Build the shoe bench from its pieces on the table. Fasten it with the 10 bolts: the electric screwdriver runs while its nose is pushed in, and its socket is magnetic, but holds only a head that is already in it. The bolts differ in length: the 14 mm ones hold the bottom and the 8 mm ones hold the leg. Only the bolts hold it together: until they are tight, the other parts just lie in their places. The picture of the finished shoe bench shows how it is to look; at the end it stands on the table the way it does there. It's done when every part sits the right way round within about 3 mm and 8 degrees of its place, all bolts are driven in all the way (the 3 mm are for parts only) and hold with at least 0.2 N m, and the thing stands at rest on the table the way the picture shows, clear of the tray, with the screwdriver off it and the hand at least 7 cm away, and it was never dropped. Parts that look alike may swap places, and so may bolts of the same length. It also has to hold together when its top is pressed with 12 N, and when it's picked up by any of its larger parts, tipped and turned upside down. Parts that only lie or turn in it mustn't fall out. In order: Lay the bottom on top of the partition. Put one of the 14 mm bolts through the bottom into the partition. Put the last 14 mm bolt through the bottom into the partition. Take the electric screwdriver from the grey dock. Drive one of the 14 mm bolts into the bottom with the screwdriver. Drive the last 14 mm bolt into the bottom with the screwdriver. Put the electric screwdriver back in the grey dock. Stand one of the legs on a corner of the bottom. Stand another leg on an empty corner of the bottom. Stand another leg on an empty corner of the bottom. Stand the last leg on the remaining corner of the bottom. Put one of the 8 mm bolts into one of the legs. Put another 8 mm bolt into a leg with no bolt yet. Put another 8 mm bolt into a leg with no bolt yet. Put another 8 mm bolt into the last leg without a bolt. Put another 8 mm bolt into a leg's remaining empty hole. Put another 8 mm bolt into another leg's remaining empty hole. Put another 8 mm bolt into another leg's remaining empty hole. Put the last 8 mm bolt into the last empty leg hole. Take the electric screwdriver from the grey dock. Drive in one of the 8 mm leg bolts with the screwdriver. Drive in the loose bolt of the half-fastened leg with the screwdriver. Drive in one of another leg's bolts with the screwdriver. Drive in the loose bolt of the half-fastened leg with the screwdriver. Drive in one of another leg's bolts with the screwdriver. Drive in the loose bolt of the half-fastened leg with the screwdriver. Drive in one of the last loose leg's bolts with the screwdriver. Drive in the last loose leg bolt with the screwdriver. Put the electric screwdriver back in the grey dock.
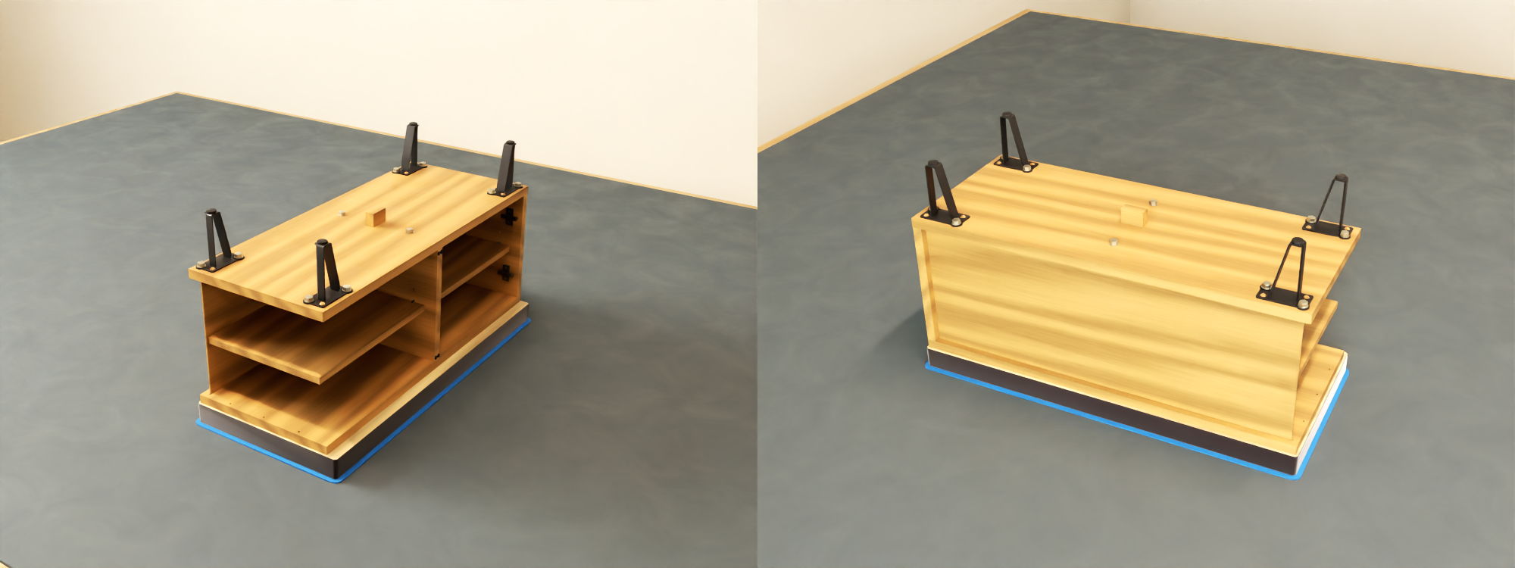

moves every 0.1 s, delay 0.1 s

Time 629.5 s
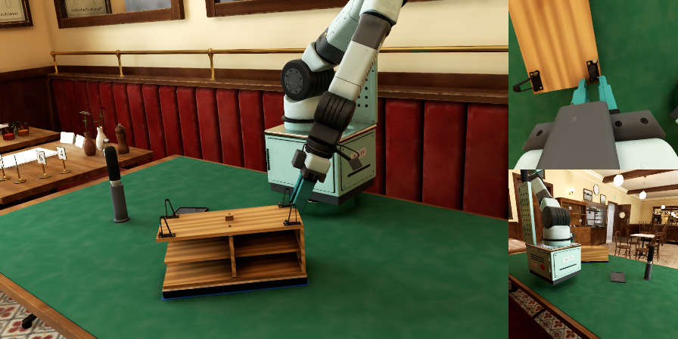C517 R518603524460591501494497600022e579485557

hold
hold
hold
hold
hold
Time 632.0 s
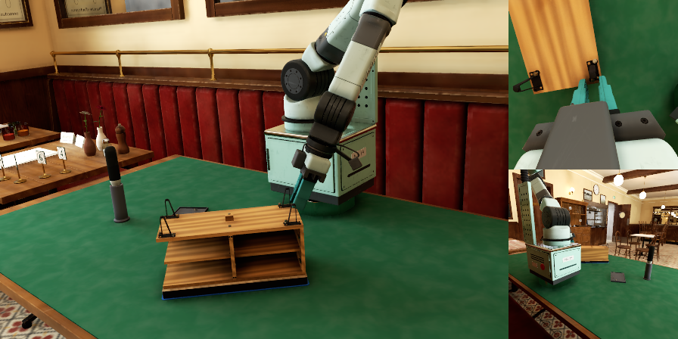C517 R518603524460591501494497600022e579485557

hold
hold
hold
hold
hold
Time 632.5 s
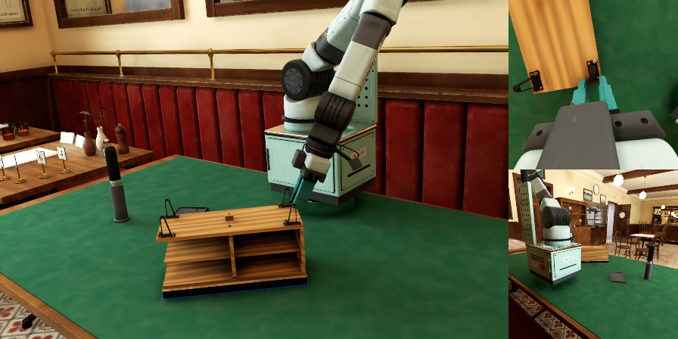C517 R518603524460591501494497600022e579485557

hold
hold
hold
hold
hold
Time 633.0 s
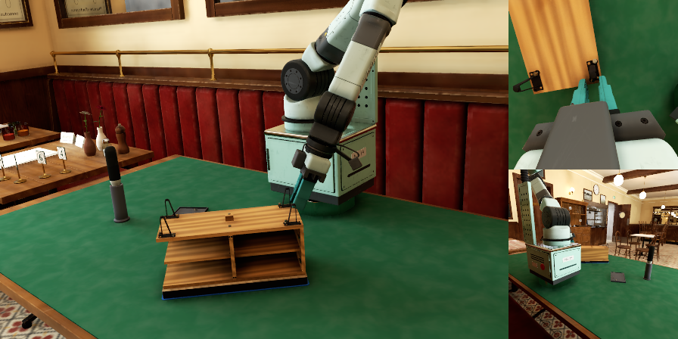C517 R518603524460591501494497600022e579485557

hold
hold
hold
hold
hold
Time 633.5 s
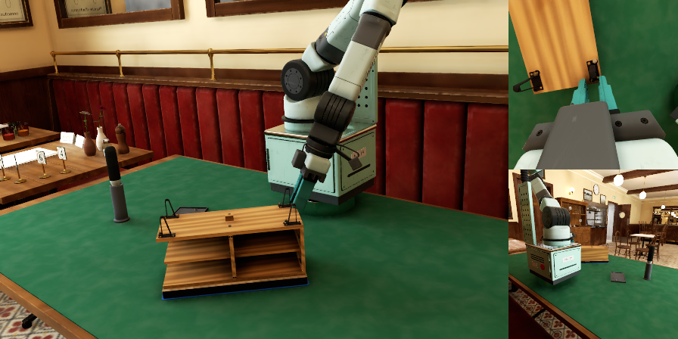C517 R518603524460591501494497600022e579485557

hold
hold
hold
hold
hold
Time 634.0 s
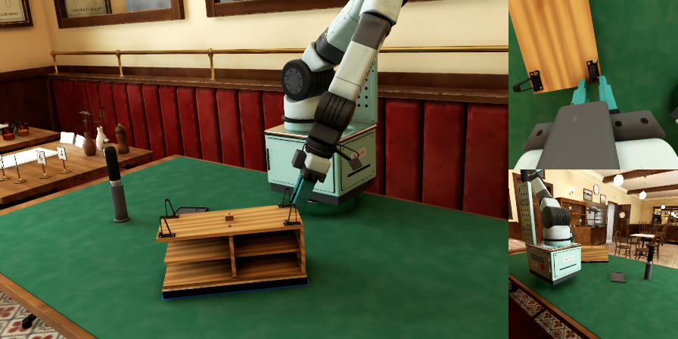C517 R518603524460591501494497600022e579485557

hold
hold
hold
hold
hold
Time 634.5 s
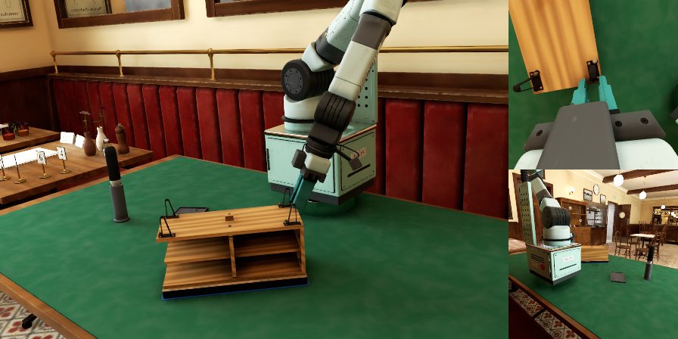C517 R518603524460591501494497600022e579485557

hold
hold
hold
hold
hold
hold
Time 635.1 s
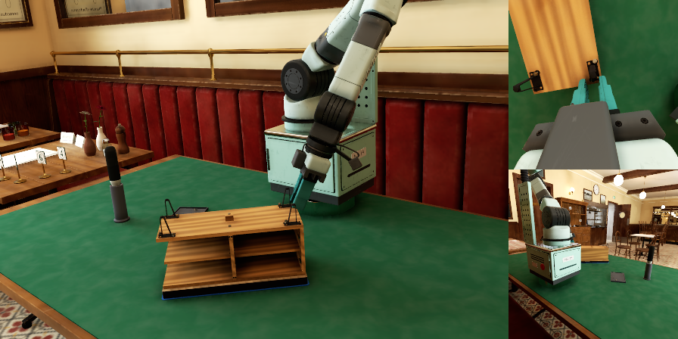C517 R518603524460591501494497600022e579485557

hold
hold
hold
hold
hold
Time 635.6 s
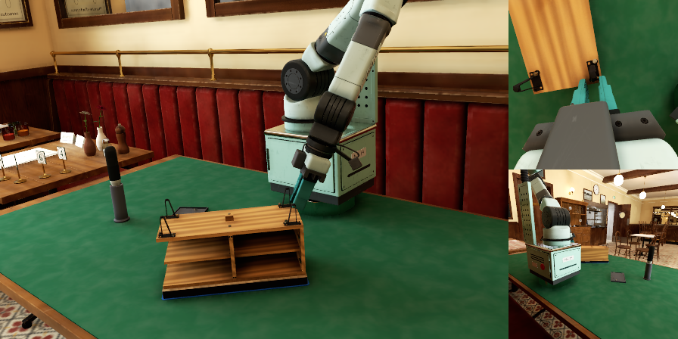C517 R518603524460591501494497600022e579485557

hold
hold
hold
hold
hold
hold
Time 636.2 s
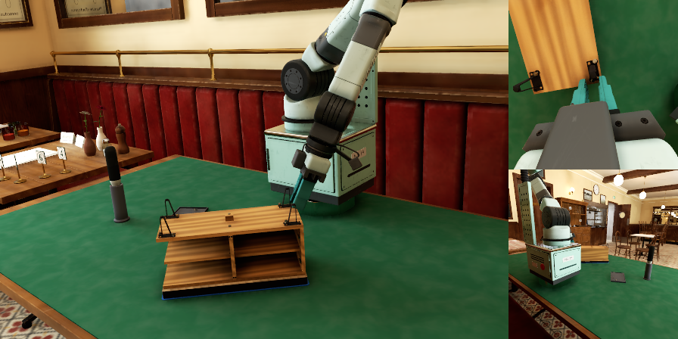C517 R518603524460591501494497600022e579485557

hold
hold
hold
hold
hold
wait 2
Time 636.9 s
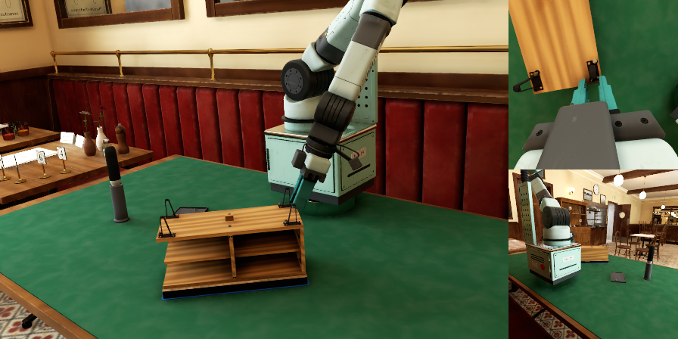C517 R518603524460591501494497600022e579485557

hold
hold
hold
hold
hold
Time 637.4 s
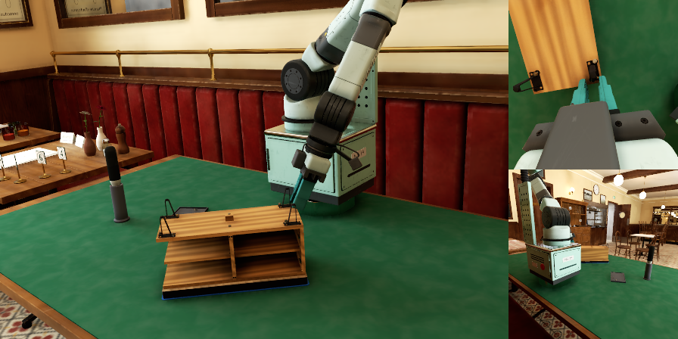C517 R518603524460591501494497600022e579485557

hold
hold
hold
hold
hold
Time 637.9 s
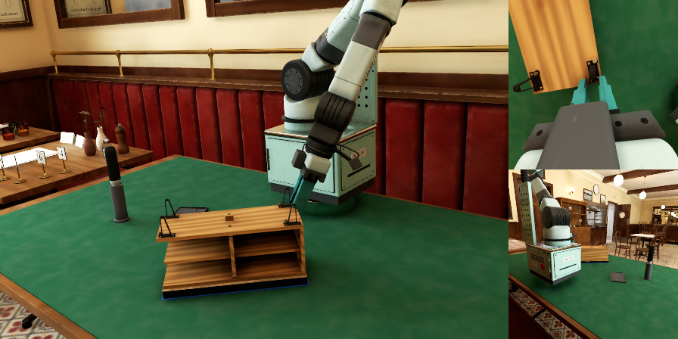C517 R518603524460591501494497600022e579485557

hold
hold
hold
hold
hold
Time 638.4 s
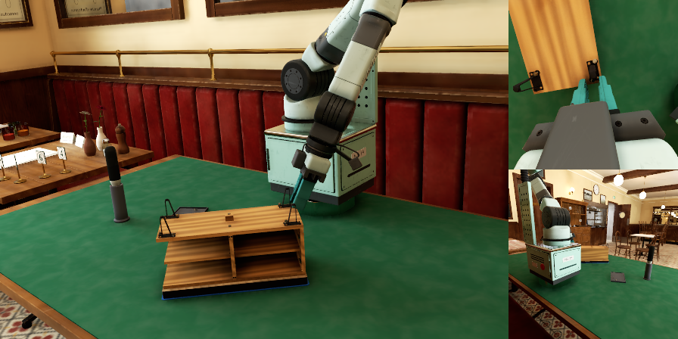C517 R518603524460591501494497600022e579485557

hold
hold
hold
hold
hold
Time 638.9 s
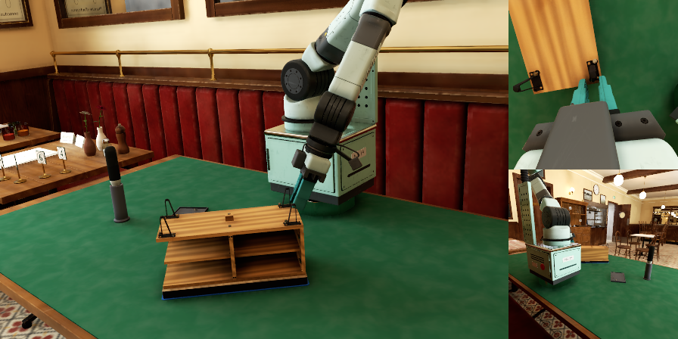C517 R518603524460591501494497600022e579485557

hold
R500496500
R501487500
R502485500
R502491499e513503506
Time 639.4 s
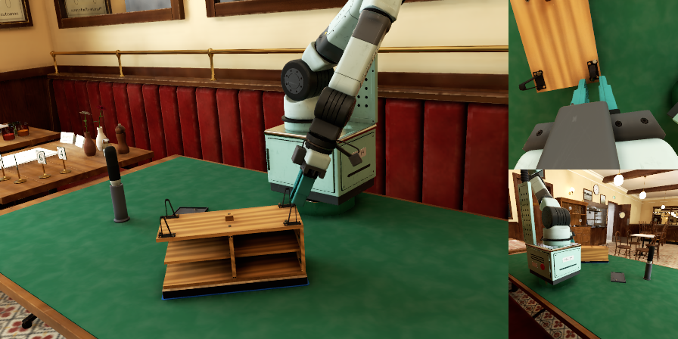C517 R518599524459591500494497600022e580483560

Re518511502
R500500500e517513500
R500492501500500501514
R500475502499499500500
R493465507497497500500
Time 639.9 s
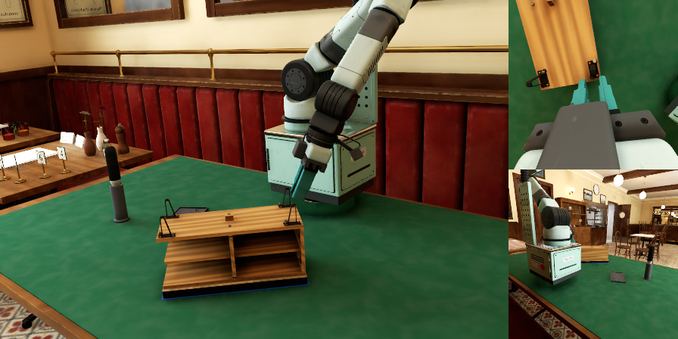C517 R518594524459591500494497600025e586484565

R478470515497495500500
R464480522498495499500
R456491526501496499500
R455501527503497499500
R456508527504498499500
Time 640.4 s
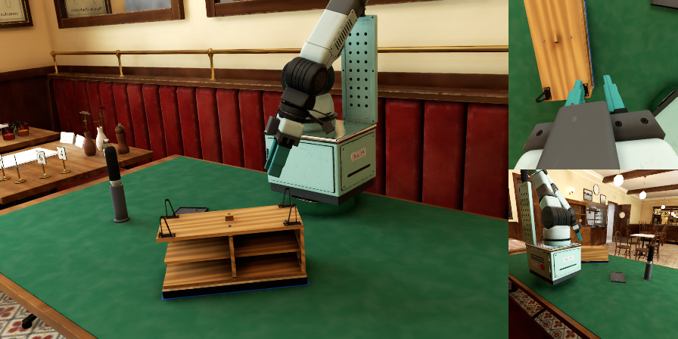C517 R500585534461592496486499599036e567470568

R458513527505499498500
R459516529506499497500
R461519532506499497500
R465520532505500496500
R467521534505500495500
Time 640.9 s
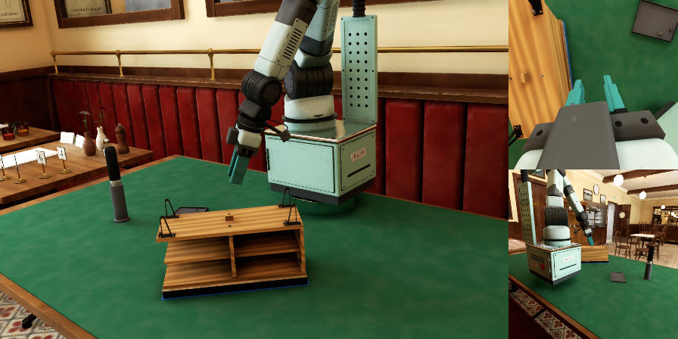C517 R478594549466594504484490598036e539470559

R467523536504500494500
R468525538504500494500
R471524536503500494500
R473524537502500493500
R476524538501500493500
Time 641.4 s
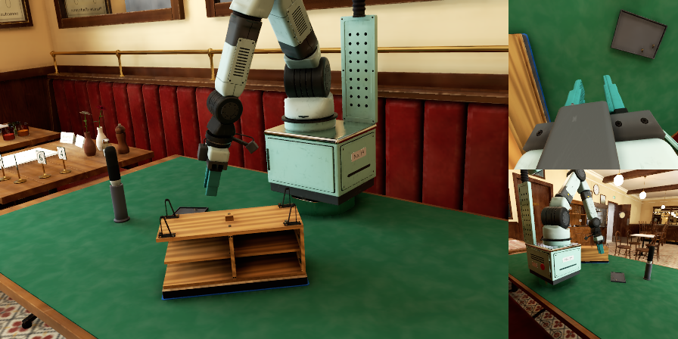C517 R461607567477597511481485597036e505475561

R478524539501500492500
R480524539500500492500
R482526540498501492500
R486526539497501493500
R488525540496500493500
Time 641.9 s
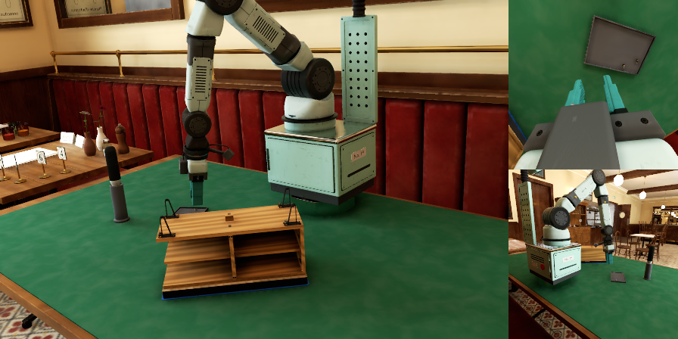C517 R450621587491599510480488597036e476484579

R490524541494500493500
R493520536494500495500
R495515528494500497500
R496509518495499498500
R499504509
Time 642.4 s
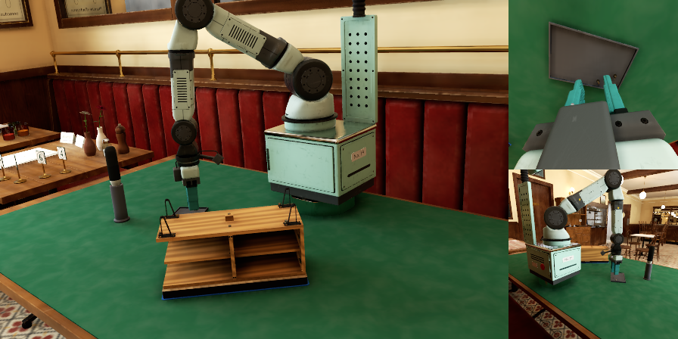C517 R445630604500600500478500598036e461491605

hold
R500500500
R499500500500501500500
hold
R500500500
hold
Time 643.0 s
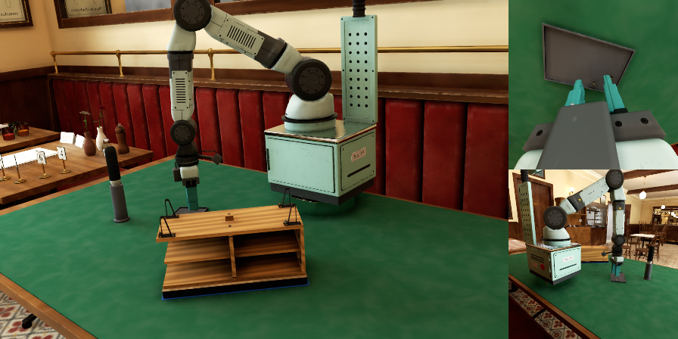C517 R445630604500600500479500598036e460491606

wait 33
R500500500500500500474
R500503500
R500506500
R501506500
R501505500
R501505500
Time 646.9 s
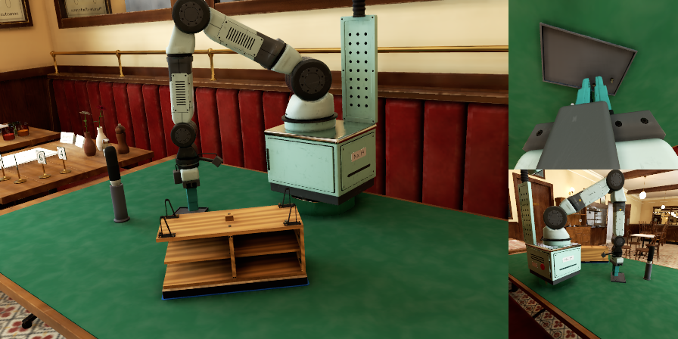C517 R445633604500600500479500598010e459494606

R501505500
R501504500
R500504500
R500505500
R500505499
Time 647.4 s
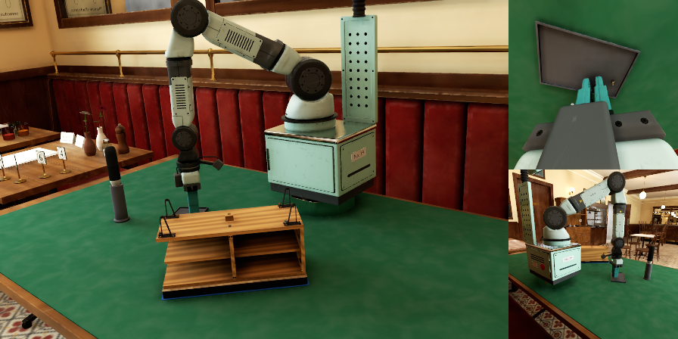C517 R446635604500600500479500598010e458496606

hold
hold
R500500500
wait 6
R500501500
R500502500
R500502500
R500502500
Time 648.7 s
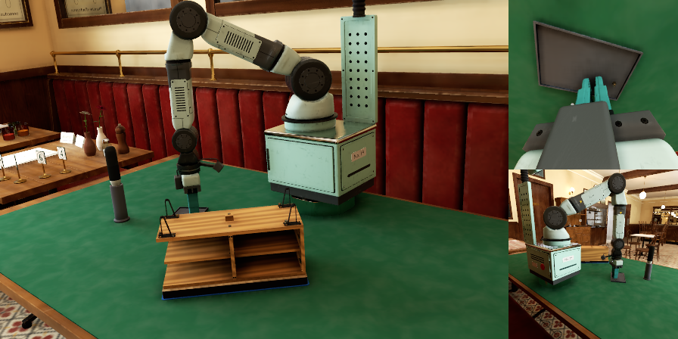C517 R446636604500600500479500598010e457497606

R500503500
R500503500
R500500500
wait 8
R500500500500500500497
hold
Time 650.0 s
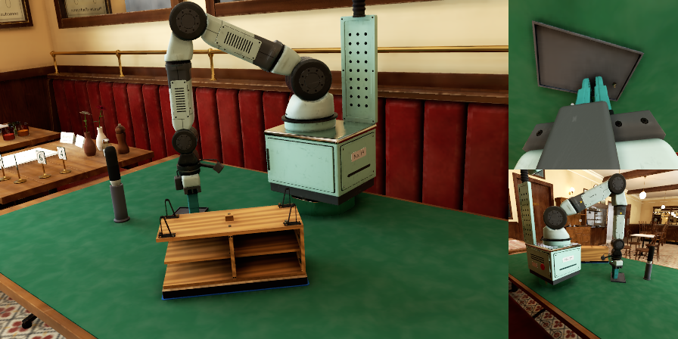C517 R446637604500600500479500598010e457497606

hold
hold
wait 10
R500495500500498500500
R499489499500497500500
R497489496500493500500
